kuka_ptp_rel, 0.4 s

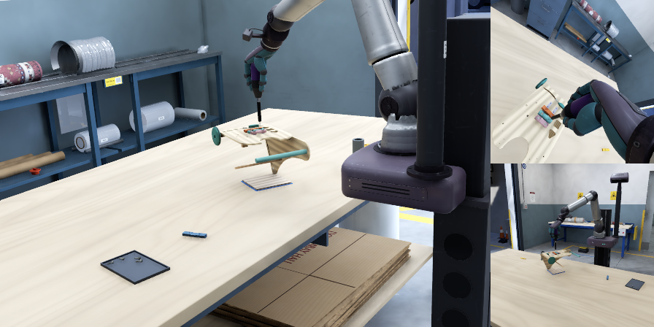R joints 14 24 -8 89 10 29 -11, 614 -181 309, 1 -2 -100, 96 -29 2, 26, tips 15 25 124, 20 66 125, 3 66 125, -12 61 122, -28 62 109. Torso joints 675. Base. Camera -511 1321 622, 60 -75 -28, -79 -60 -6

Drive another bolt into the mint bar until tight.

PTP_REL {A1 0.11, A2 0.61, A3 0.26, A4 0.86, A5 0.23, A6 -1.48, A7 -0.21}
GRIP(10.9)
